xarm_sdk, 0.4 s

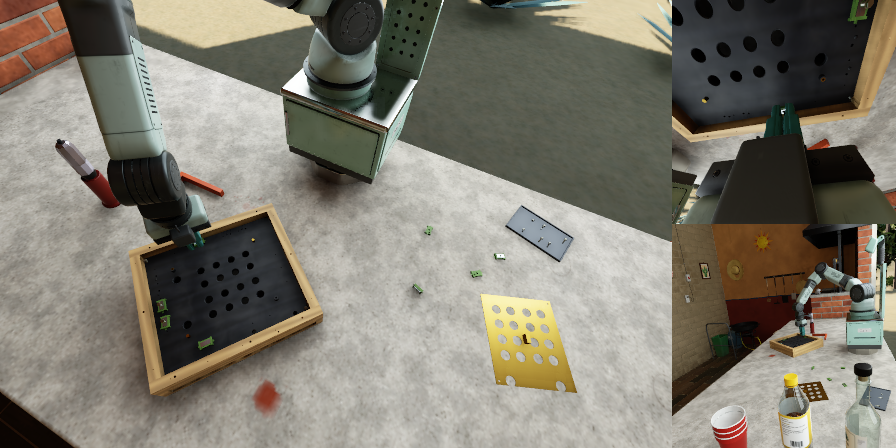R 438 -139 80, -7 -10 -99, 80 -60 0, 6. Camera 604 231 644, -51 -19 -84, -44 89 6
arm.set_servo_cartesian([438.3, -138.8, 80.5, 179.8, 7.2, 52.8])
arm.set_gripper_position(55)

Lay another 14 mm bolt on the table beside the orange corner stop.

arm.set_servo_cartesian([438.5, -138.3, 74.5, 179.8, 7.2, 52.8])
arm.set_gripper_position(0)
